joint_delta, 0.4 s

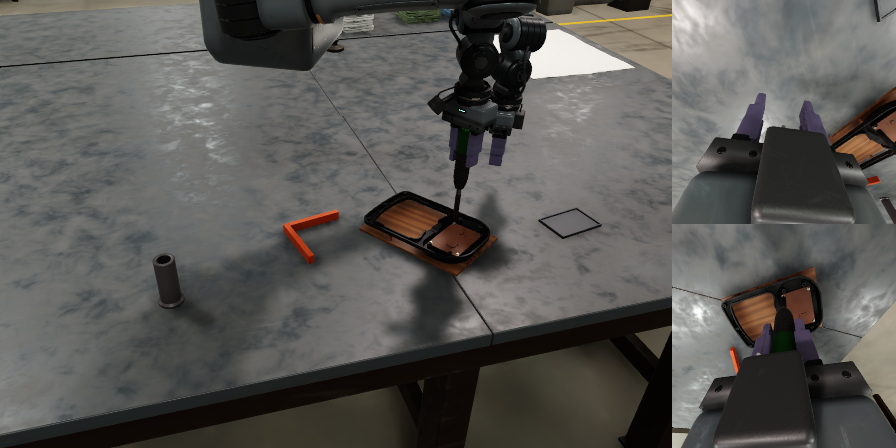R joints 98 -2 -112 103 -67 3 136, 357 52 186, 0 0 -100, 84 -55 1, 31. L joints 84 47 -115 103 -62 -10 139, 432 270 91, 1 0 -100, -9 -100 0, 50. Torso joints 469. Base. Camera 369 -1069 758, -20 80 -56, 97 24 0

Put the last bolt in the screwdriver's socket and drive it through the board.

R492497495493504494496469 B500500500
